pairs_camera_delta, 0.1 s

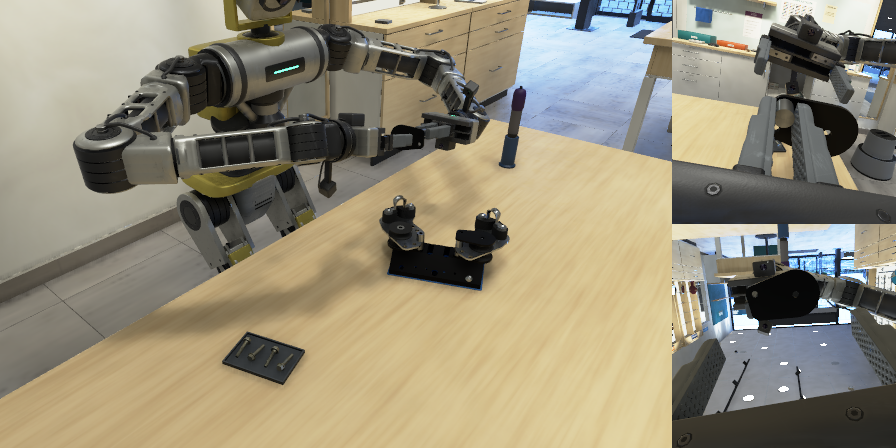R 84 -159 960, 62 -16 77, -78 -17 60, 96. L 176 -181 1026, -64 23 -74, -77 -29 57, 14. Base. Camera 638, 0 -86 -51

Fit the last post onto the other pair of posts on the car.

R: position x=+0 y=+0 z=+0 | L: position x=-15 y=+2 z=-23 rotation rx=-3.4 ry=-2.0 rz=+2.6 grip=-14
